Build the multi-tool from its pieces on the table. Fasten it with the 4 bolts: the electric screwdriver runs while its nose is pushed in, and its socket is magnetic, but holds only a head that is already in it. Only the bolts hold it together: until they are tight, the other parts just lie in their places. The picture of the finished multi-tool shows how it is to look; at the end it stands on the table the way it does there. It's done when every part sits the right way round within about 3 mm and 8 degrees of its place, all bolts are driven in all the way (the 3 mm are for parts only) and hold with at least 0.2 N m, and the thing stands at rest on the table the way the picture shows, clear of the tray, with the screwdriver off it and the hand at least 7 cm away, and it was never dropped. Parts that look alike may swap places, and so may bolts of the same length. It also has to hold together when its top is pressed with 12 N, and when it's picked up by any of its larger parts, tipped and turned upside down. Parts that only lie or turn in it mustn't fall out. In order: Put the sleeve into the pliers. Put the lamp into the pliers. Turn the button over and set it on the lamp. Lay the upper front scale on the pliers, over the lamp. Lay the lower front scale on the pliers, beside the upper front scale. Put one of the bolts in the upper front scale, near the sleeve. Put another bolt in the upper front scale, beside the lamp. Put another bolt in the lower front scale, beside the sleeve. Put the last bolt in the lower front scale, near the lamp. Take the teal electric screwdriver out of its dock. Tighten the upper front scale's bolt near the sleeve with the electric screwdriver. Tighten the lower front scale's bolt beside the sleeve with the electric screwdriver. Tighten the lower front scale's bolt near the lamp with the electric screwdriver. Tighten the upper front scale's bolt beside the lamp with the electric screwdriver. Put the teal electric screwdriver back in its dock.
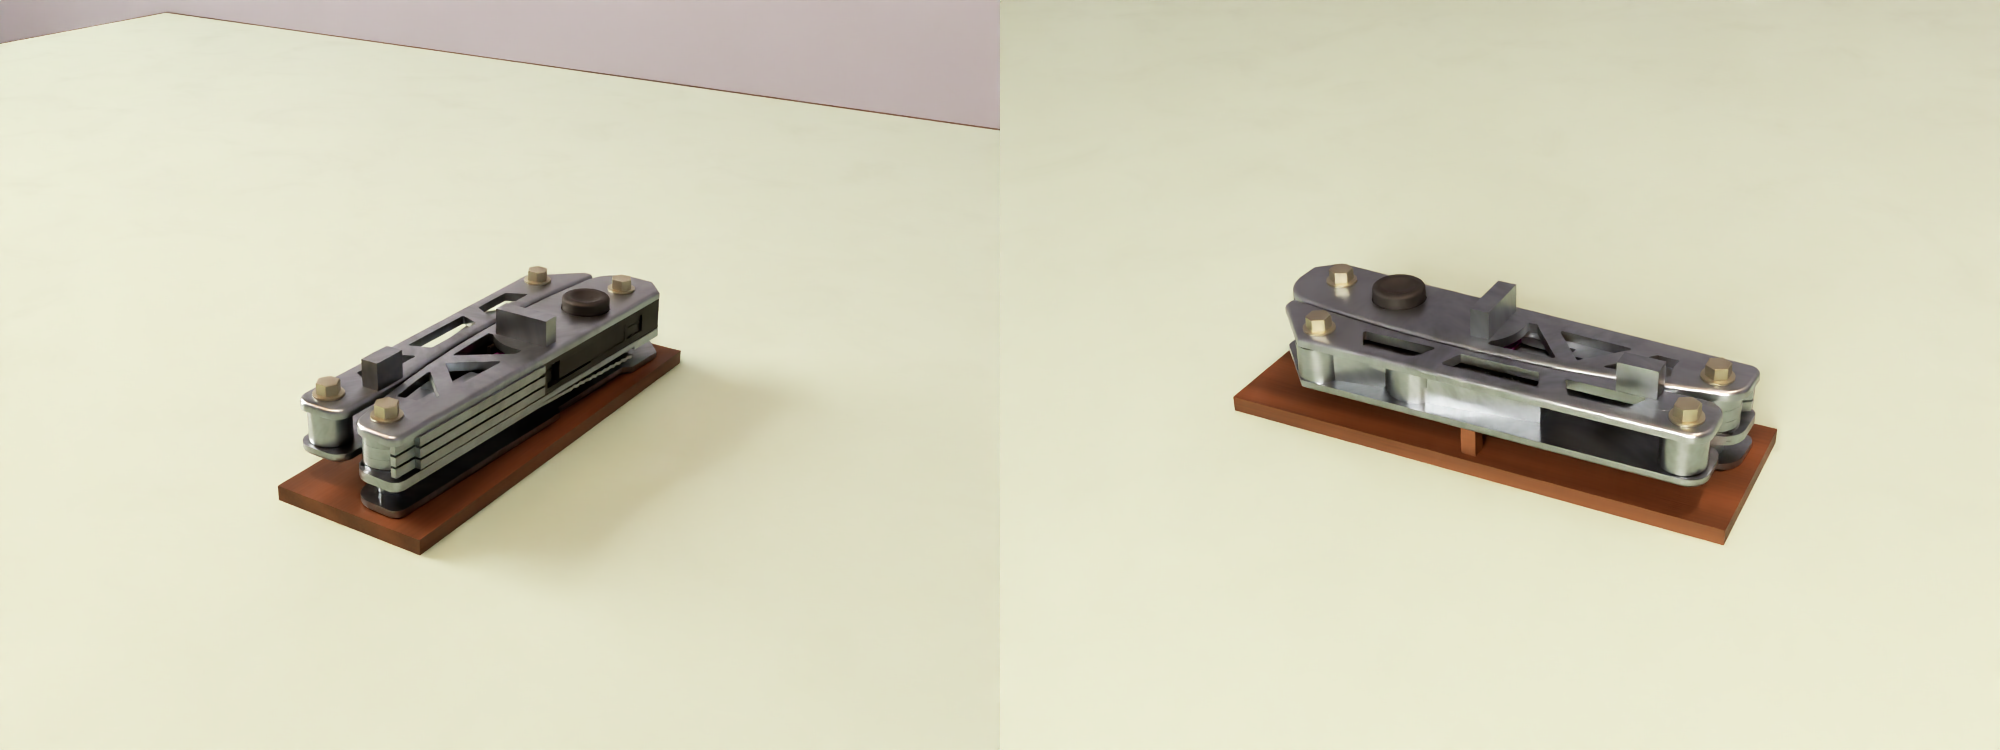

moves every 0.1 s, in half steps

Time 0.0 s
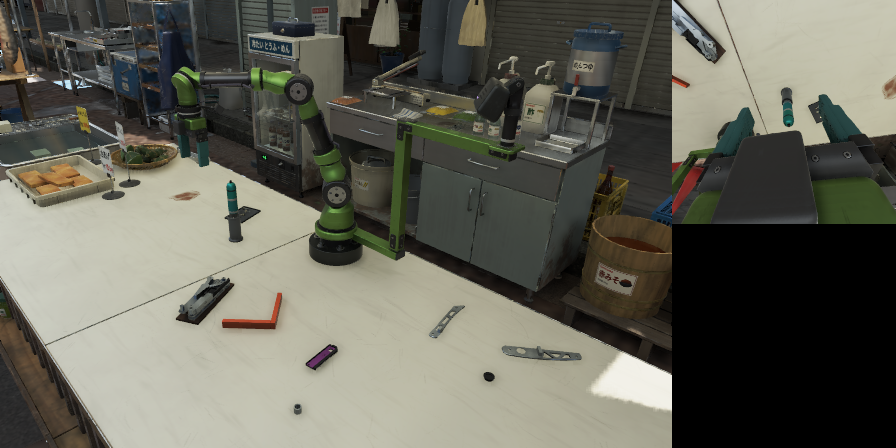C526 R398623595499600500429499571094e476569594

hold
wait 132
R502502495500498500460
R507506489500494500460
R514510475502486499460
R524514461502478499500
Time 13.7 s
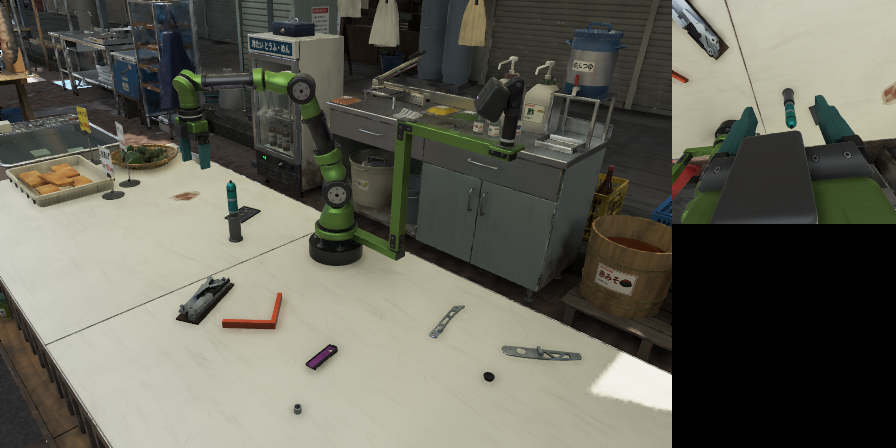C526 R400624591500600501424499565077e478568593

R531520446503470497460
R538524432503462497460
R544526424504456499500
R544526419506454498500
R544528419506454498500
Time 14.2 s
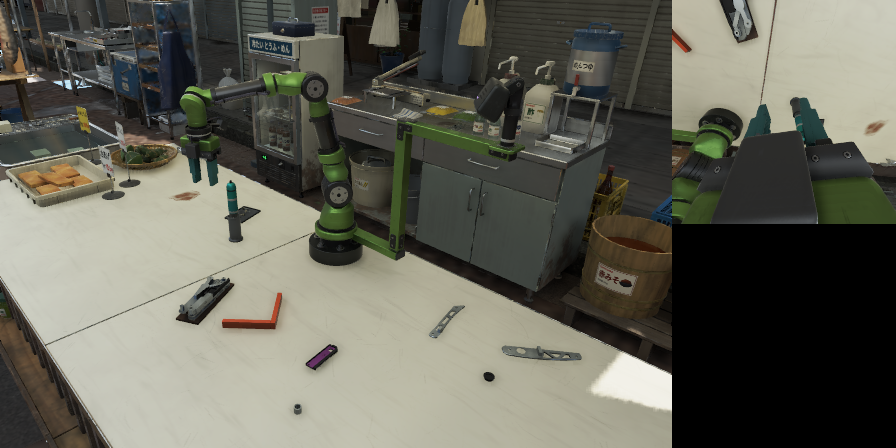C526 R412631571501600505405499531037e485566591

R547530420504456499500
R547532420504456499500
R542534418506454498500
R540534419506454498500
R540534419504454500500
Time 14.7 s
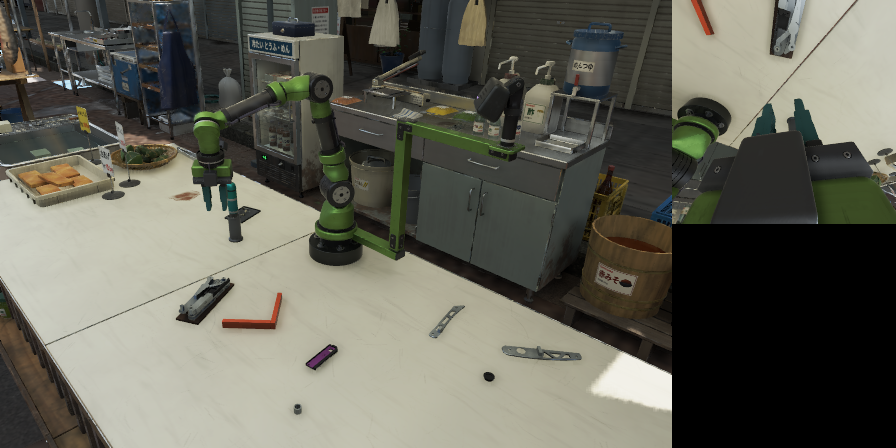C526 R424641549498599510401500487030e487566587

R540532419503454501500
R541530421504456500500
R541530421504456500500
R544532417503454503500
R545534417503454503500
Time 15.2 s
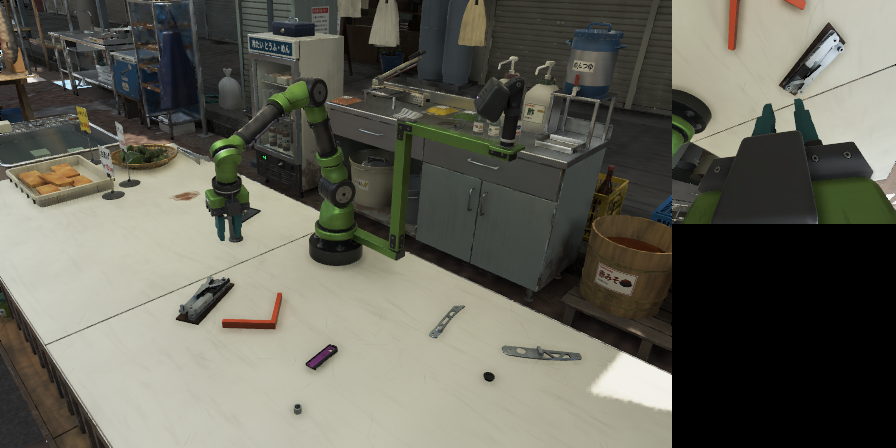C526 R436650526491599513416499446030e483568580

R544532417503454503500
R542530414503454503500
R547532410503452503500
R548532411501452504500
R541530416501454504500
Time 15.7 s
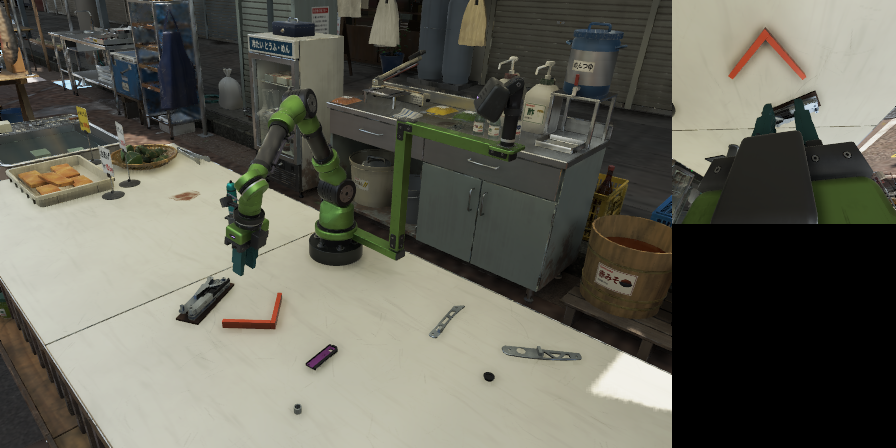C526 R449658502483598510448500414030e478573567

R537530418501454504500
R540528414500454504500
R542528414500454506500
R543530415500454506500e493538443
R542532418500454504500
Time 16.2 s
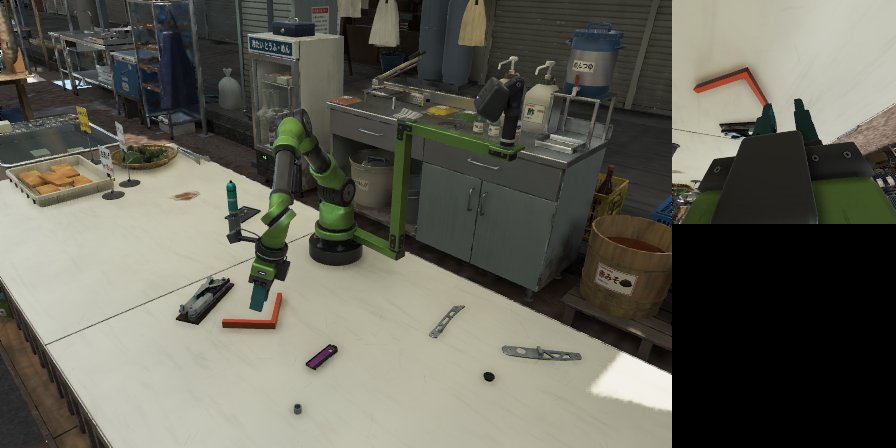C526 R461667478475597502491500400030e476583551

R540534419500454504500
R539534417498454505500
R540532412498456505500
R541528412498454505500
R541526416498454505500
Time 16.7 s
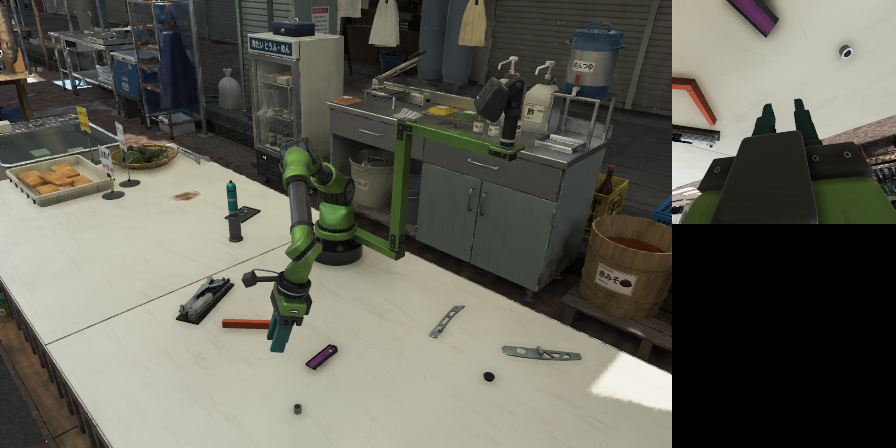C526 R473675455472596490534500406030e479596535

R542526418497456503500
R541528416495456504500
R537526422495458504500
R528522434497466503500
R520516450497474503500
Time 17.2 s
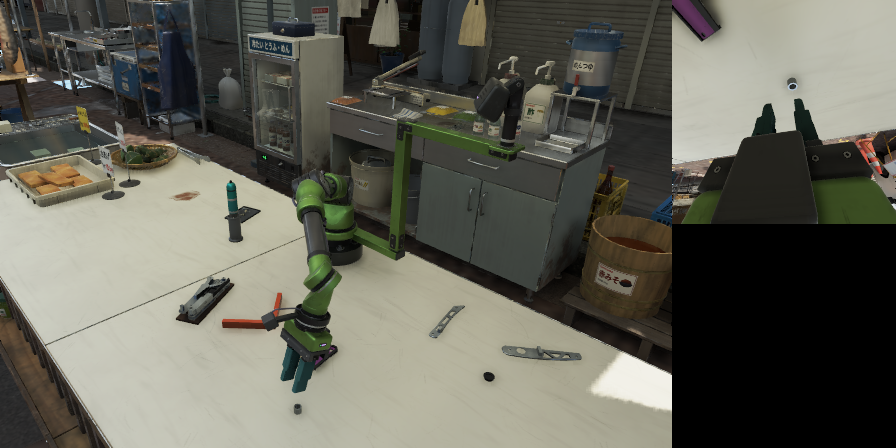C526 R483683434475594478566500425030e487613524

R513512467496482501500
R506506483
R503502492500498500500
hold
hold
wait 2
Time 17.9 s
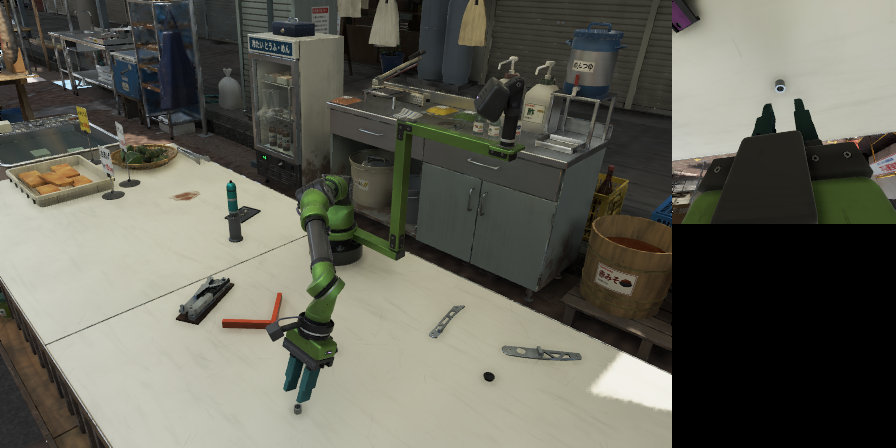C526 R484684431476594476570500429030e490618521

hold
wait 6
R498504501
R498512501
R498522501
R498532501
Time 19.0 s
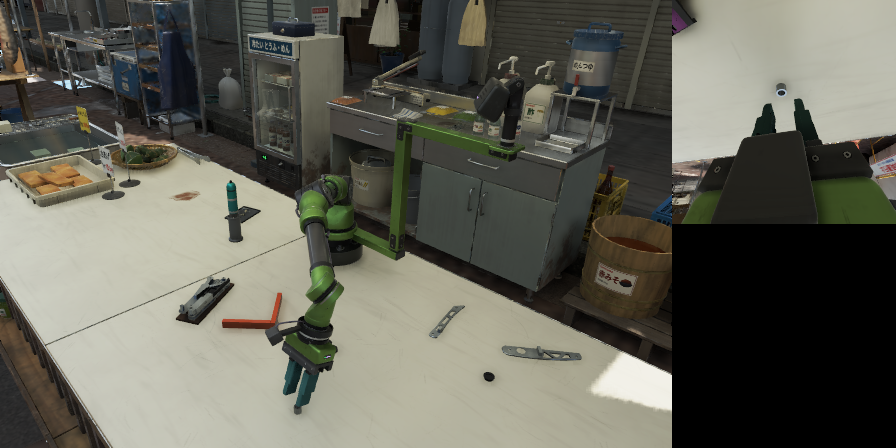C526 R484687431476594476570500429030e489618521

R498536501
R500532500
R500524500
R502516499
R500508500
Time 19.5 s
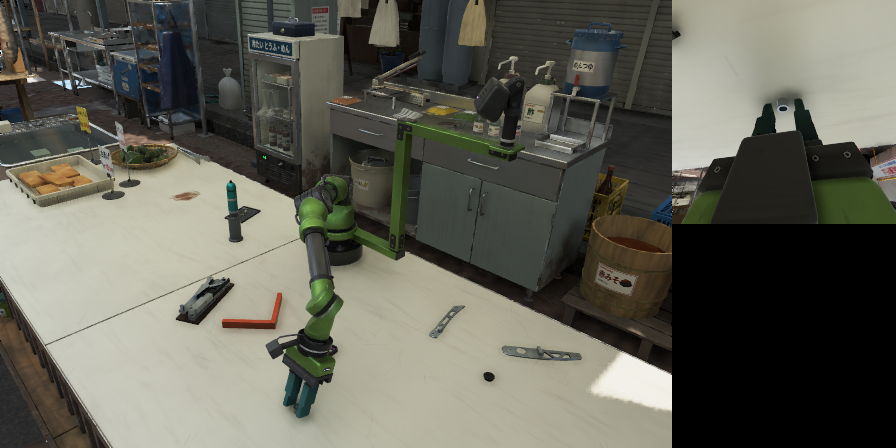C526 R484694431476594476570500429030e489622520

hold
R498502501
R500500500500500500495
hold
R502500499500500500495
hold
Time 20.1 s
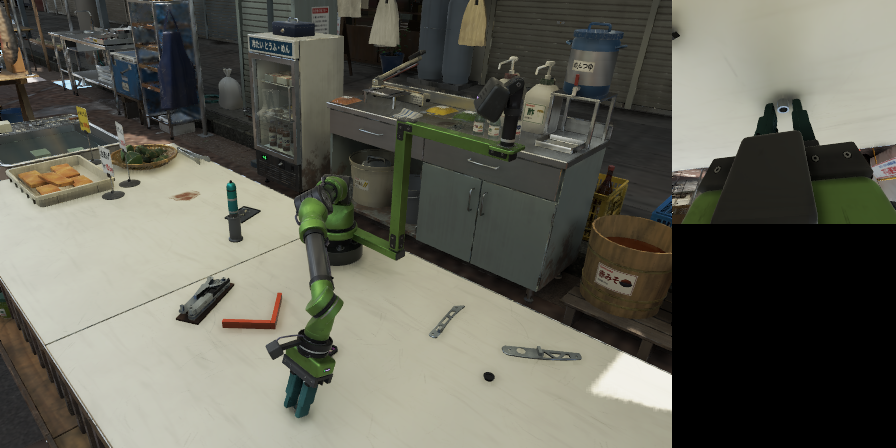C526 R484694431476594476570500429025e489622520

R500500500500500500495
hold
R500500500500500500495
hold
R500500500500500500495
hold
R500500500500500500495
hold
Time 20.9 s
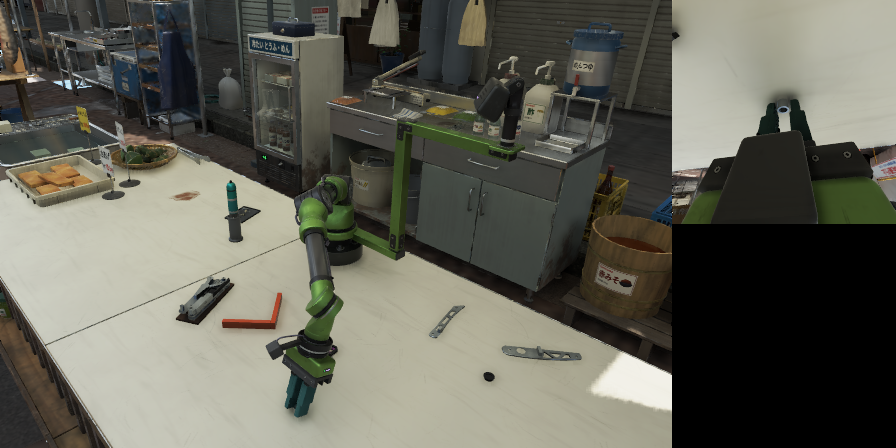C526 R484694431476594476570500429020e489622520

hold
R500500500500500500495
hold
R500500500500500500495
hold
hold
R500500500500500500504
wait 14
R498494501
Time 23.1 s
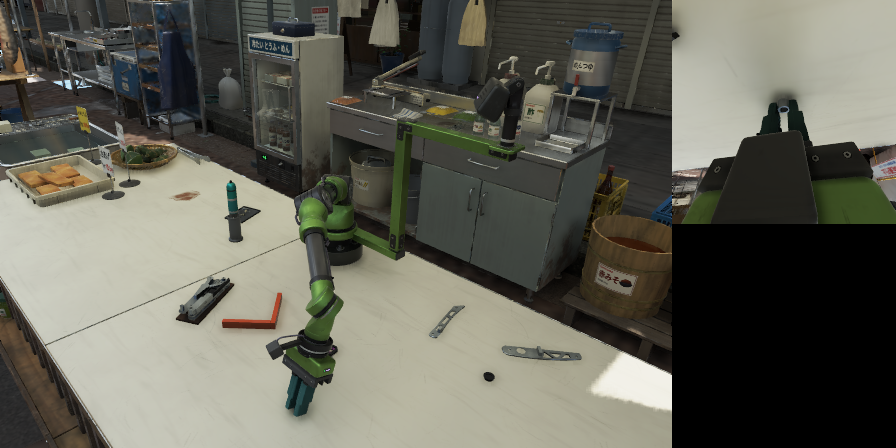C526 R484694431476594476570500429015e489622520

R498486501
R499476503
R498470505
R488466513500506500500
R476464522501512502500
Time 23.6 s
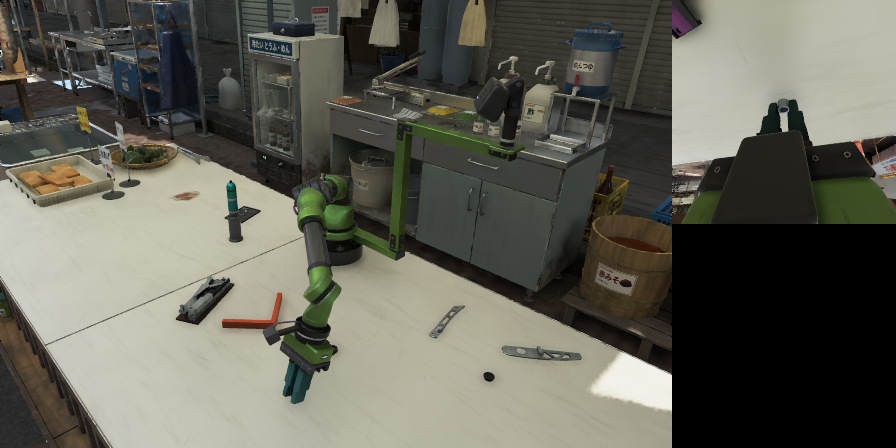C526 R482687433475594476568500427015e488617522

R463470531503518503500e477468517
R452478544505522502500
R440484557505530502500
R432490569505536502500
R427496573508536503500
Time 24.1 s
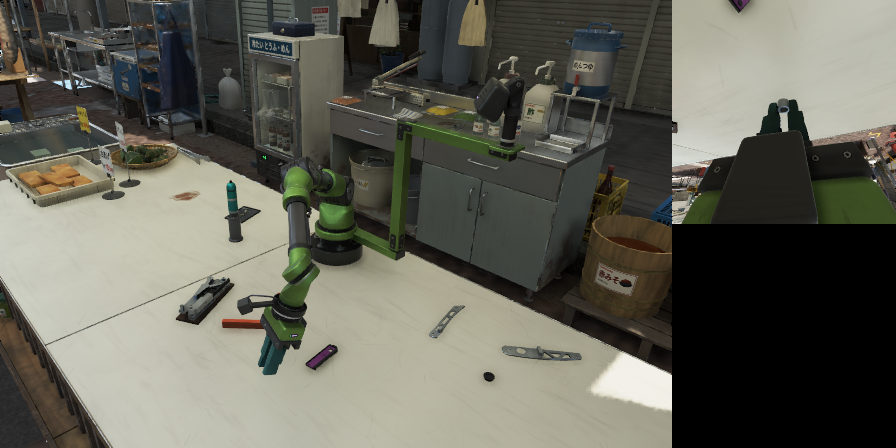C526 R466682448468594488546504411015e480606528

R426498571510536503500
R427496568510538503500
R429492567507538502500
R428494570507536502500
R429496572509536501500
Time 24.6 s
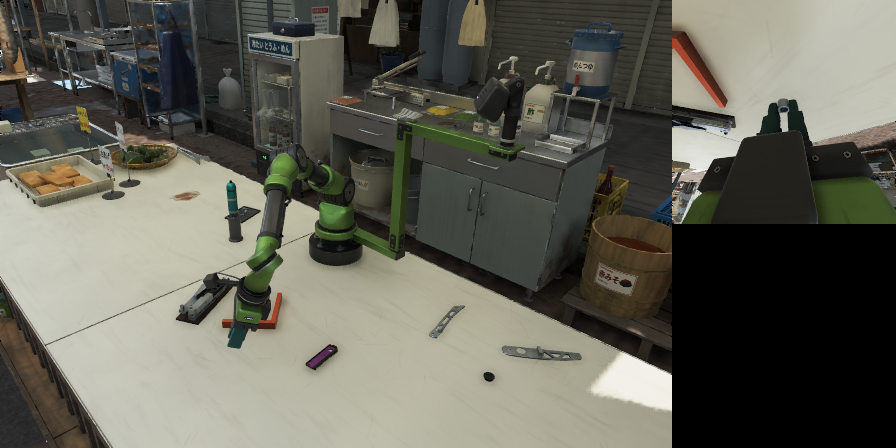C526 R446681467465593507512512401015e473600535

R430500569509538501500
R427500568507538502500e467500519
R431496571508538499500
R431490573508536499500
R431490571508536499500
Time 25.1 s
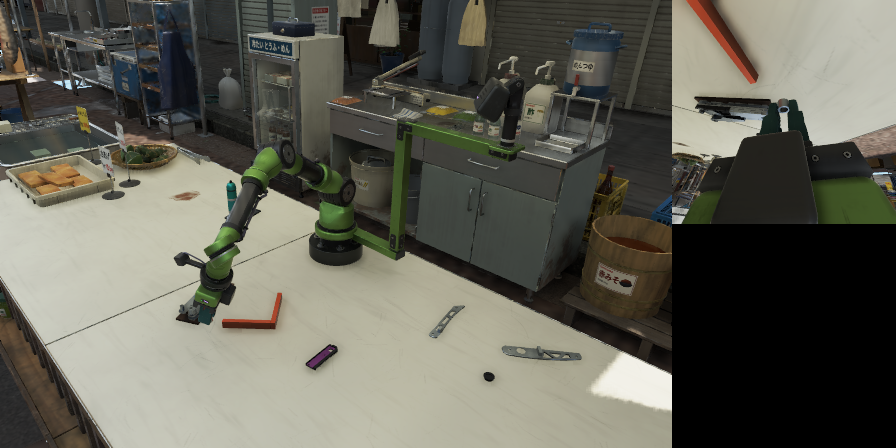C526 R426679487471592526477519405015e465599541

R432492569507538497500
R433492566507536497500
R435494561506532498500
R441502554506530498500
R449508547506526498500
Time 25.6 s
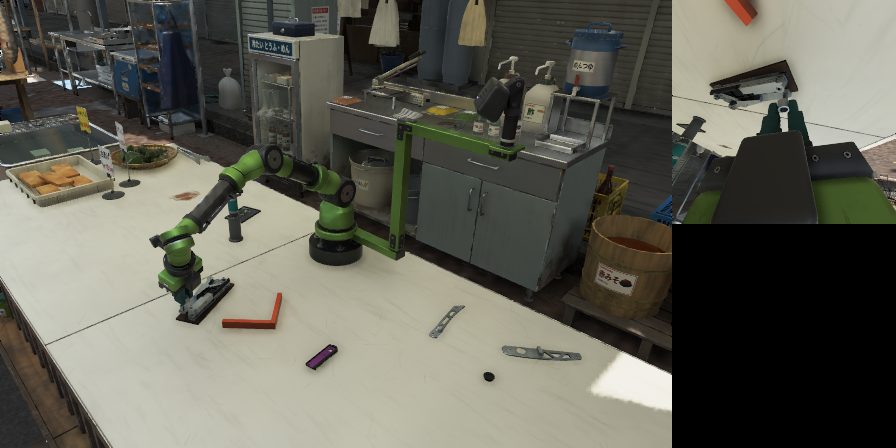C526 R408678504484591539448526418015e457602545

R462510536504518499500
R477510524503512501500
R490510512
R497508503500502500500
hold
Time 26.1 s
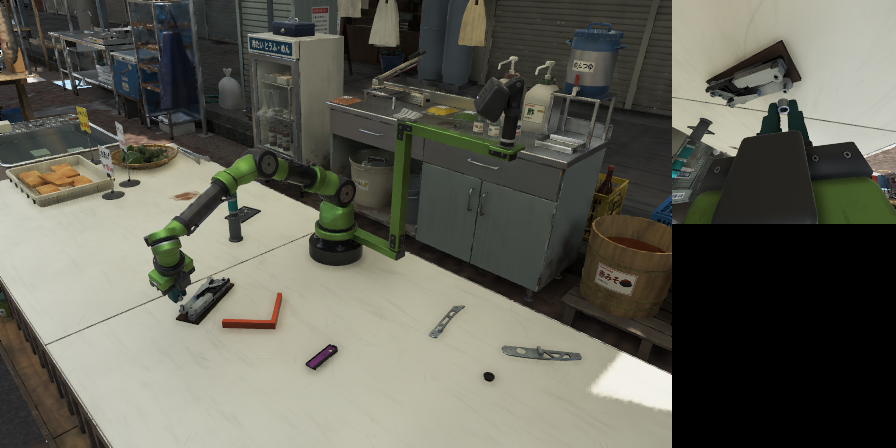C526 R404681508488590541442527423015e454606545

R502502499
hold
hold
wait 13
R498502501
R498508501
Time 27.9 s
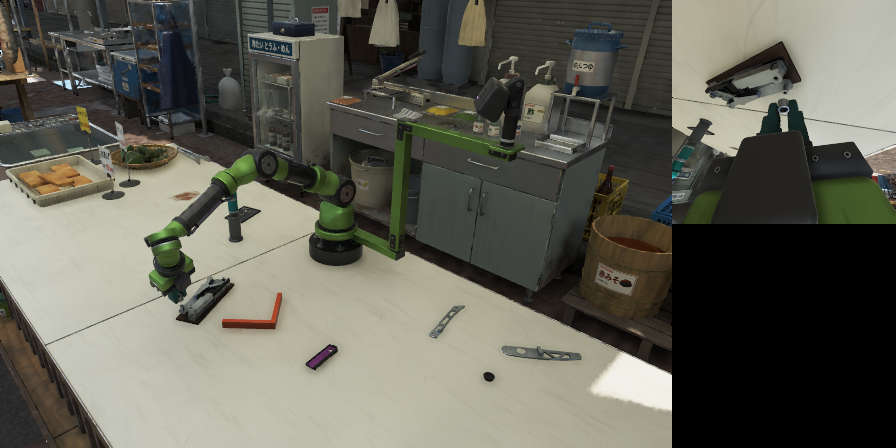C526 R404681508488590541442527423015e454606545

R498514501
R500516500
R499512498
R499510498
R500508500
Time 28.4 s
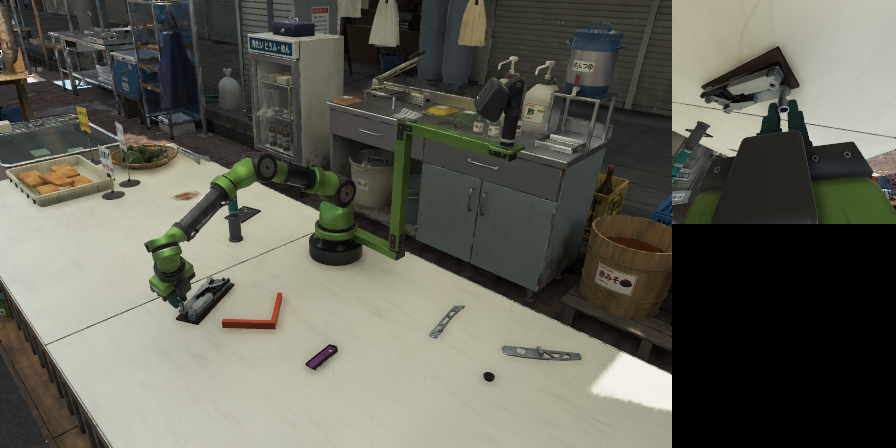C526 R403685508488590541442527423015e453607545

R500508500
R500506500
hold
R501502502
hold
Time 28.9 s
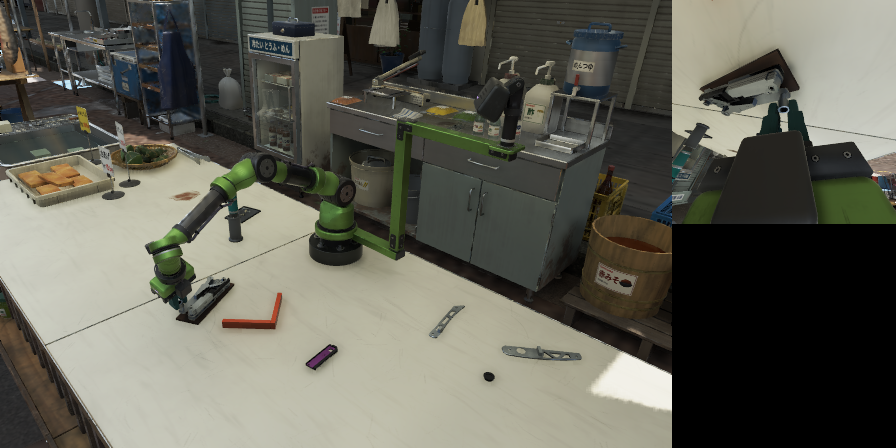C526 R403686508488590541442527423015e453608545

R501500504
R504500505
R504502505496500501500
R502502506491502505500
R502504506486502509500
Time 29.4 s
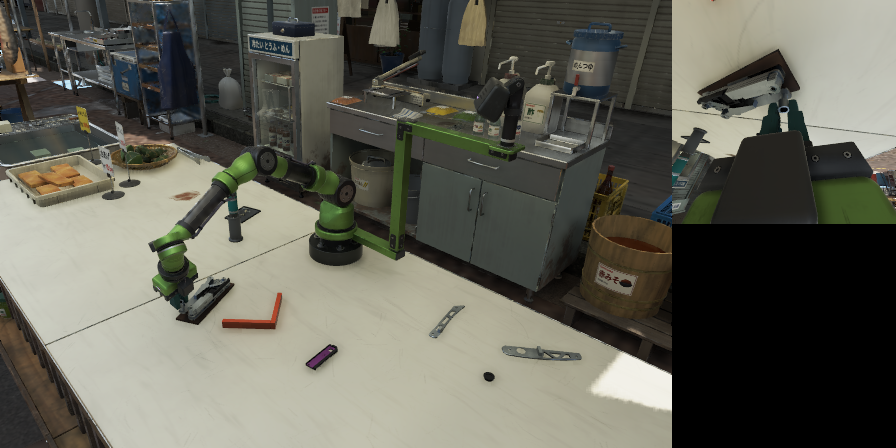C526 R404686509485592536441520422015e453604547

R502504506485500512500e499466532
R501504504485500512500
R501504502488500509500
R500504500490500508500
R500502500492500507500
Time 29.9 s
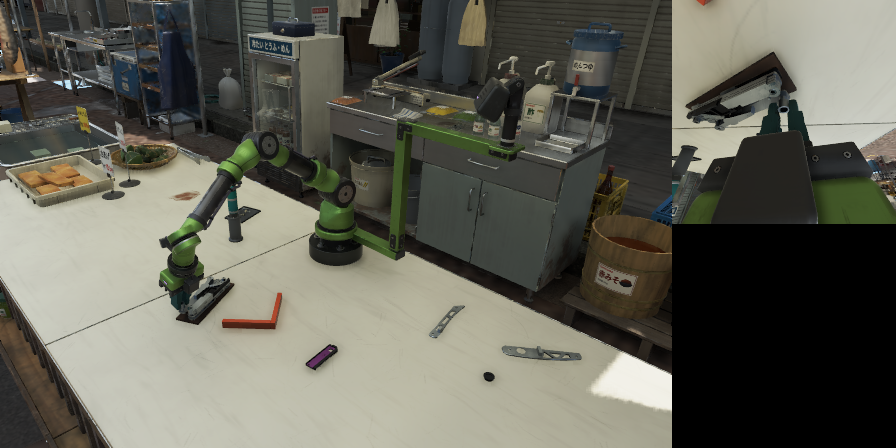C526 R404687509475594524440504420015e453597554

R500502500495500504500
hold
hold
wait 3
R500500500498500501500
R500502500497500503500
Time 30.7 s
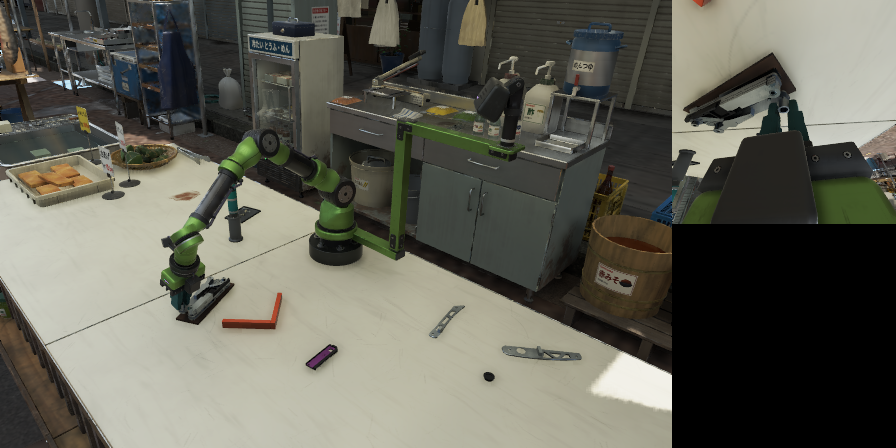C526 R404687509474594522440502420015e454595555

R500506500497500503500
R500508500
R500508500
R501506497
R501504497
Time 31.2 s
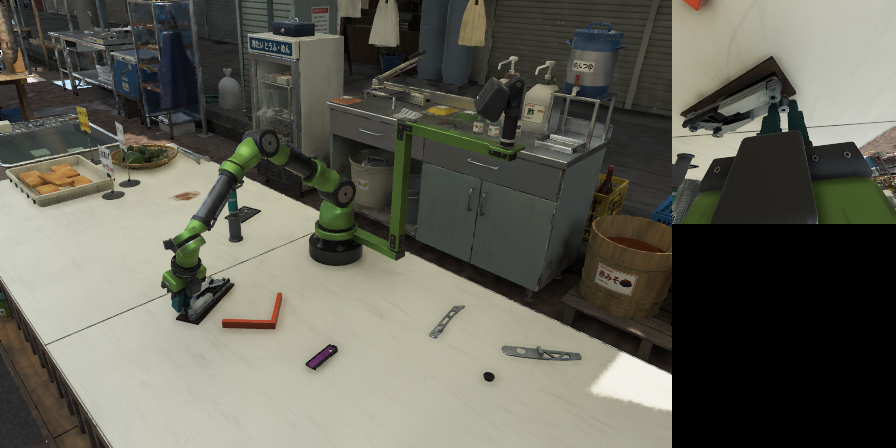C526 R404689509473594521440500420015e454596555

hold
R500504500498500501514
R500504500498500501508
hold
hold
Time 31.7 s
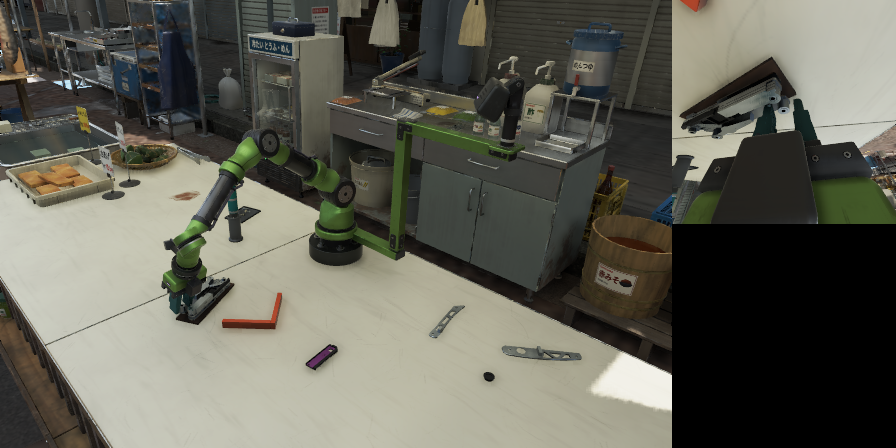C526 R404690509473594520440500420028e454595555

hold
hold
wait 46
R500496500
R500492500
R502482499
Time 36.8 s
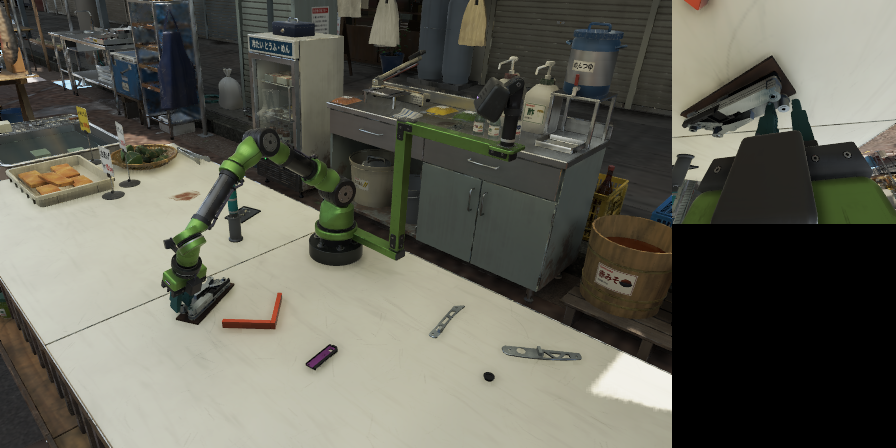C526 R404688509473594520440500420023e454595555

R502472499
R507466497499504498500
R519464493499510498500
R536472487497516497517
R553482482496524495500
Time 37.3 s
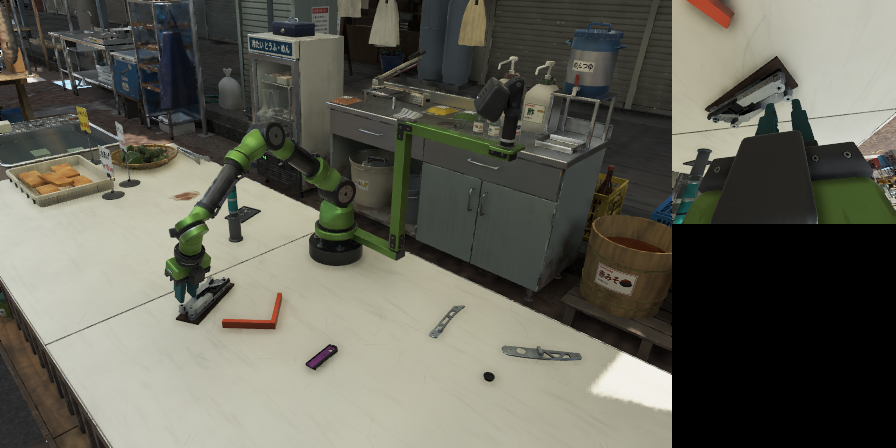C526 R410680507476595521432499426024e457591556

R573490479493532494500
R593498475491538493500
R602502474491542493500
R601504473491544493500
R600504471490544495500
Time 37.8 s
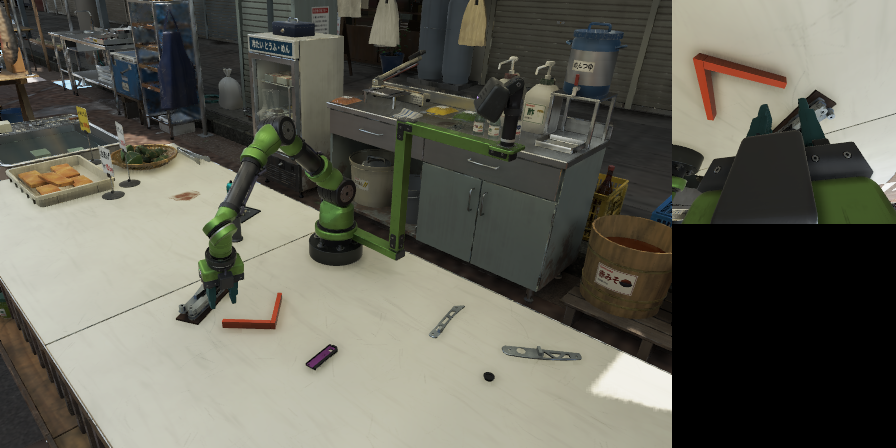C526 R436680500490598519410499457040e464587554

R600504471490544495500
R595502468490542495500
R587500469490542495500
R584502468489542498500
R591504468487542501500
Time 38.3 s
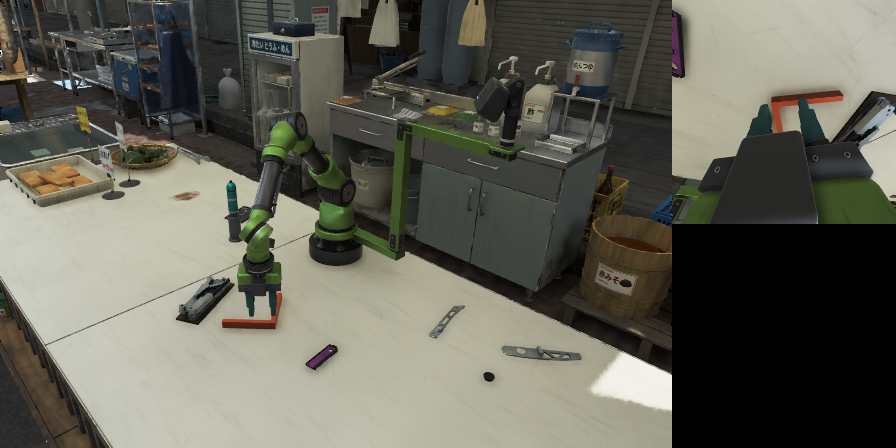C526 R462681491499599510400499497040e472584552

R597506468487542501500
R598506465487544501500e532494488
R596506466487544501500
R593506469488544502500
R586506474491542504500
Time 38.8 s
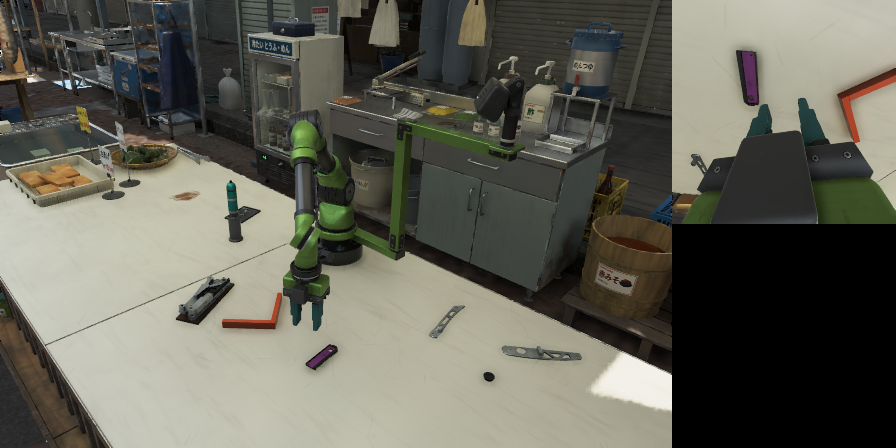C526 R489682483499600499407500537040e483582548

R575506478491538504500
R558508483493532503500
R544508486494524502500
R528510489496514501500
R515508494498506501500
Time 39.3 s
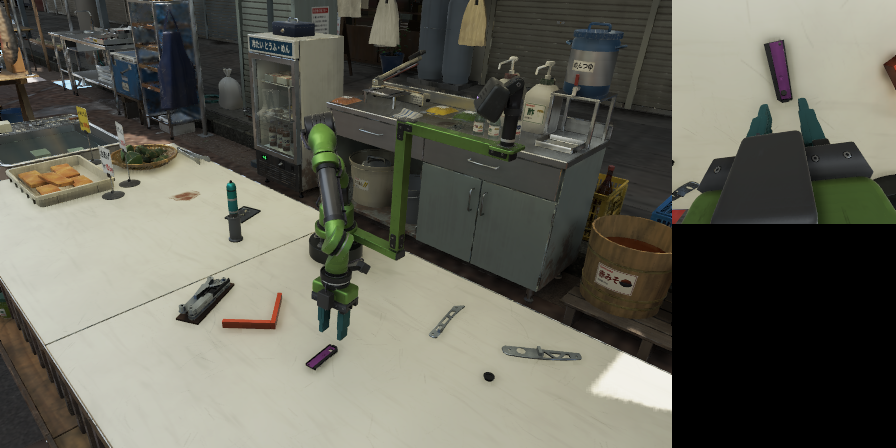C526 R502685479496600494418500558040e492583545

R504506499
hold
hold
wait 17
R500504500
R500510500
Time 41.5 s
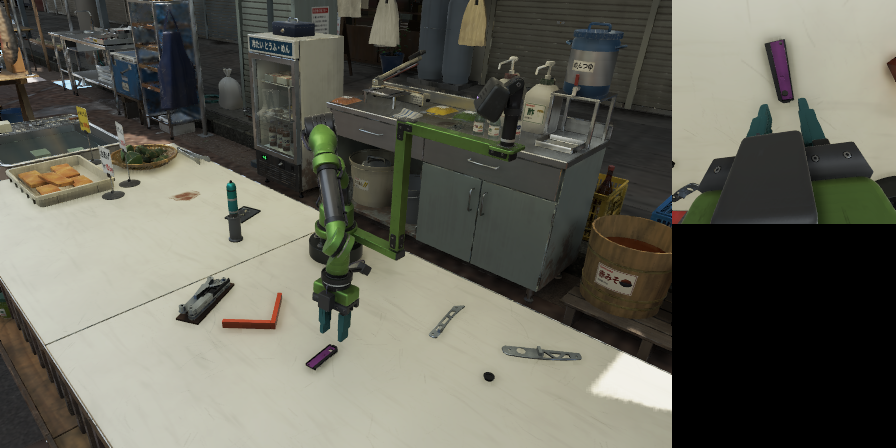C526 R502685479496600494418500558040e492583544

R499522503
R498534505
R498536505
R499530503
R500522500
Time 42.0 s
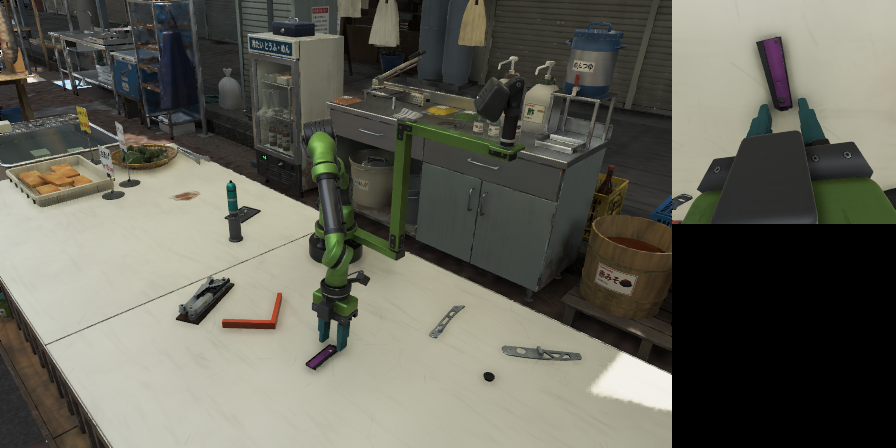C526 R502693480496600494418500558040e492586541

R500516500
R500510500
R500506500
hold
hold
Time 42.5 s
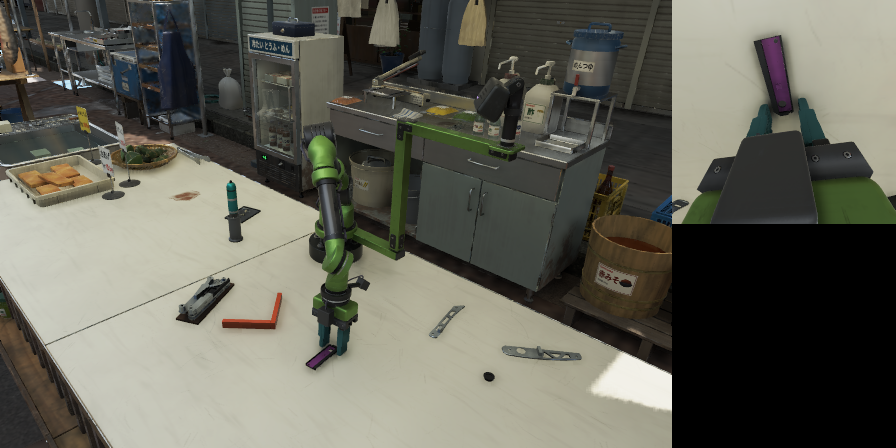C526 R502696480496600494418500558040e492587540

R500498500500500500495
hold
R500500500500500500495
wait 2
R500500500500500500495
hold
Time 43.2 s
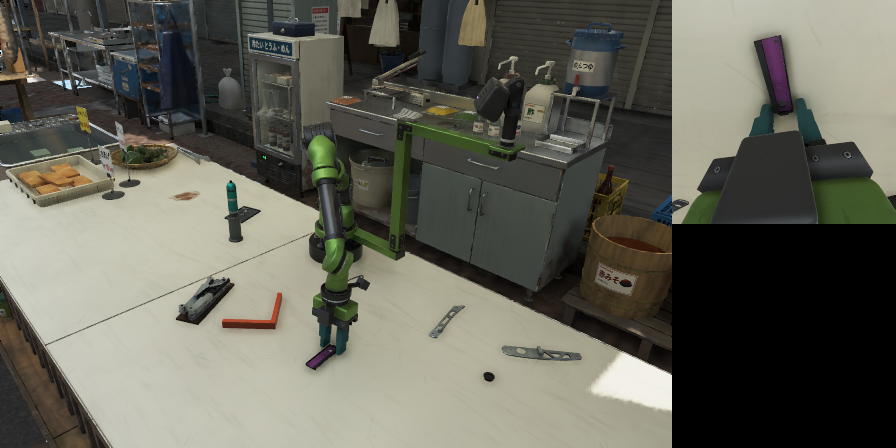C526 R502696480496600494418500558035e492587540

R500500500500500500495
hold
R500500500500500500495
hold
R500500500500500500495
hold
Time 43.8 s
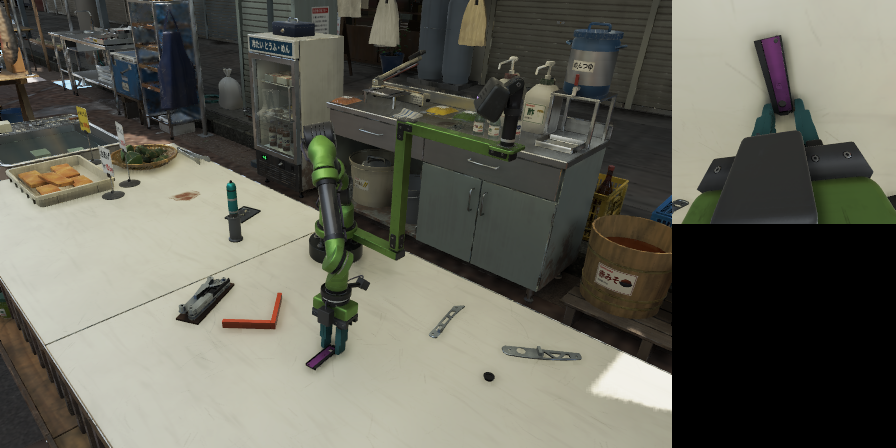C526 R502696480496600494418500558027e492587540

hold
R500500500500500500495
hold
R500500500500500500495
hold
R500500500500500500504
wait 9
R500496500
R500492500
R498484501
R498472501
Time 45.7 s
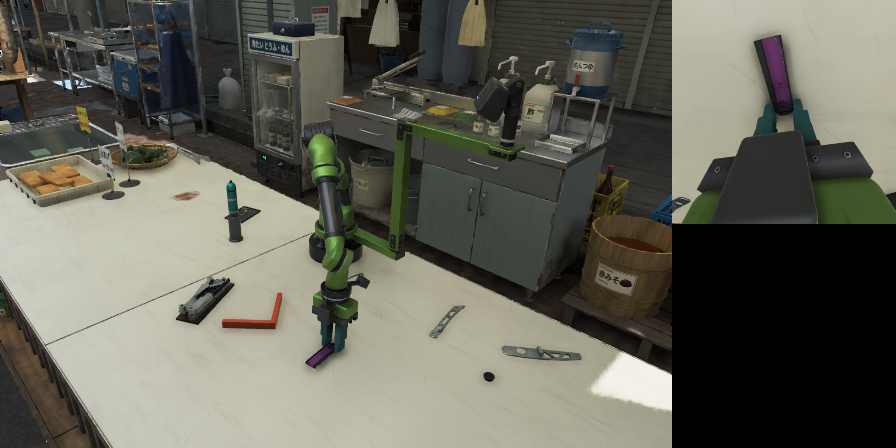C526 R502694480496600494418500558026e492586541

R495466504
R489464511498498501500
R474466523498496501500
R457472538498496501500
R444482549496494501500
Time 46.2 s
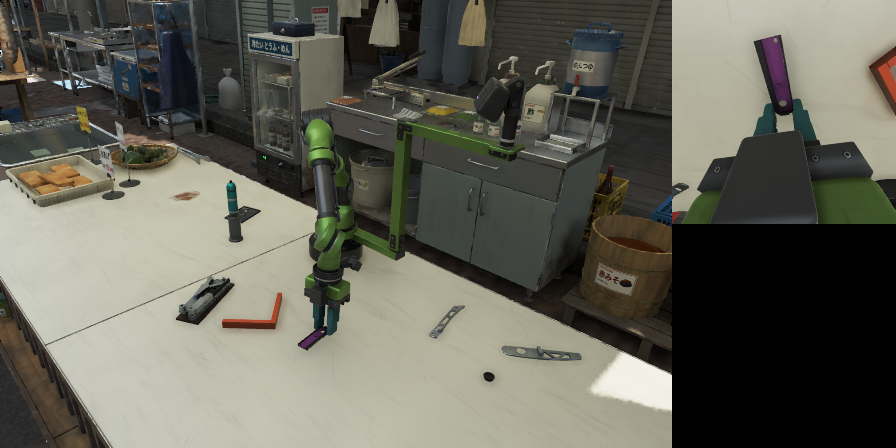C526 R496685485496600493417501556026e490579550

R433490555497494503500
R429492561497494503500
R428492564497492503500
R426496564497492503500
R427500566496492501500
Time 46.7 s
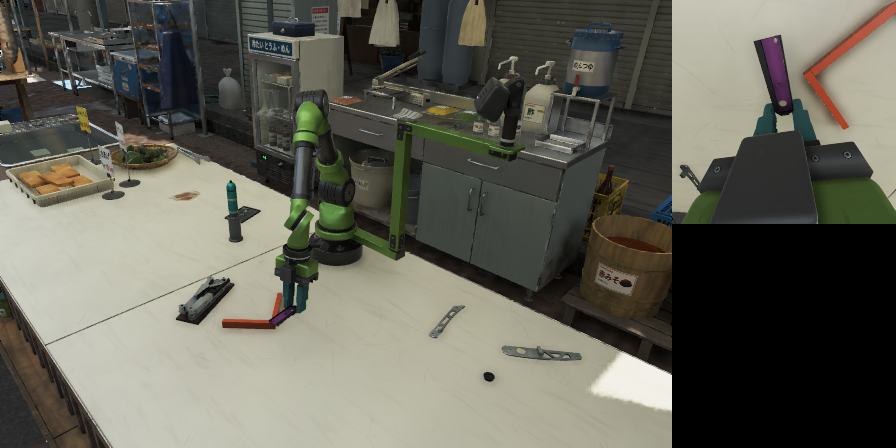C526 R476683502494599488413501550026e486572564

R427500566496492501500
R427496562497494503500
R426492560497494503500
R425492561497492503500
R425492561494492502500
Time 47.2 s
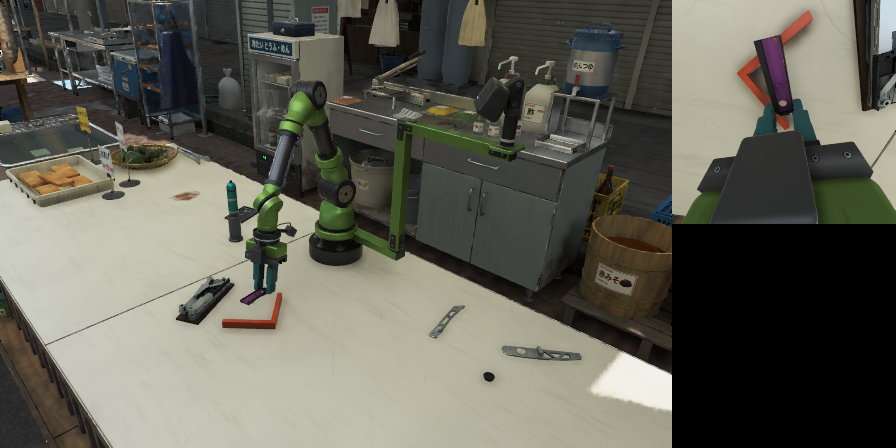C526 R455681519493598484410501544026e483569577

R426492560494492502500
R425494561497492503500
R421496562497492503500
R426498558496494501500
R438502551496494501500
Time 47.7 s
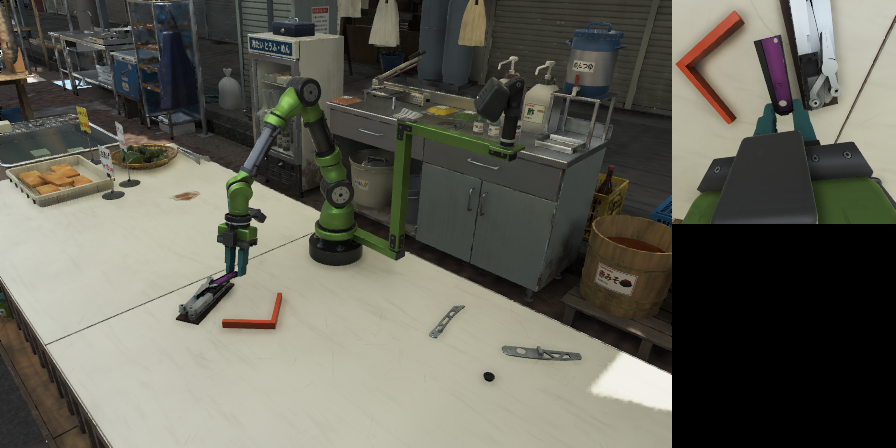C526 R434680536493597479407501537026e478569585

R453506539e474506523
R466508530499496503500
R480510520
R491510510
R497508503500500500500
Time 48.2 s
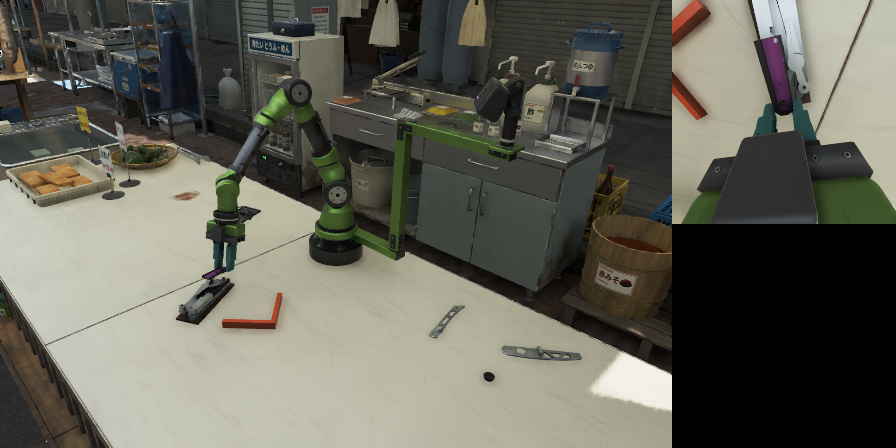C526 R425682543492597477406500535026e473570589

hold
hold
hold
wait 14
R501506502
R504514505
